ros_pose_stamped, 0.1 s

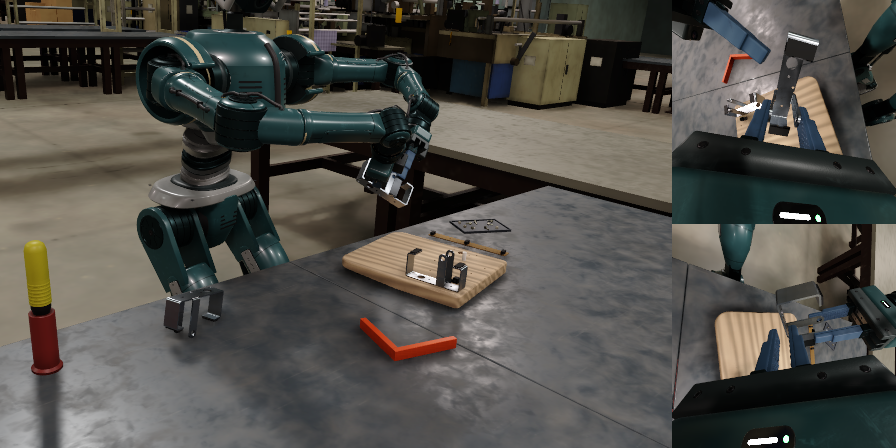R 422 29 985, -41 61 -68, -7 72 68, 15. L 419 124 969, 7 -72 -69, -75 41 -51, 36. Base. Camera 1056 -1209 1353, -48 81 -33, 85 53 5
right_pose: {position: {x: 0.4218, y: 0.0294, z: 0.9847}, orientation: {x: 0.110, y: -0.911, z: -0.354, w: 0.181}}
right_gripper: {position: 0.0145}
left_pose: {position: {x: 0.4187, y: 0.1236, z: 0.9690}, orientation: {x: 0.394, y: -0.829, z: 0.373, w: 0.134}}
left_gripper: {position: 0.0360}
base: {forward: 0.0000, left: 0.0000, turn_left: 0.000}

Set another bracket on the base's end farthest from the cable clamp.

right_pose: {position: {x: 0.4218, y: 0.0297, z: 0.9845}, orientation: {x: 0.110, y: -0.911, z: -0.355, w: 0.181}}
left_pose: {position: {x: 0.4183, y: 0.1237, z: 0.9697}, orientation: {x: 0.393, y: -0.829, z: 0.374, w: 0.135}}
left_gripper: {position: 0.0002}
base: {forward: 0.0000, left: 0.0021, turn_left: -0.021}
